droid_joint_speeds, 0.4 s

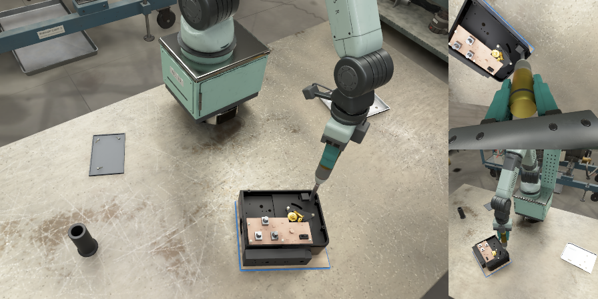R joints -11 28 -10 111 9 35 -25, 466 -3 243, 11 1 -99, -35 93 -3, 33. Camera 662 -489 829, -46 40 -80, 57 82 8

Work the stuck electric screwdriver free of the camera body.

[0.00, 0.00, 0.00, 0.00, 0.00, 0.00, 0.00, 1.00]
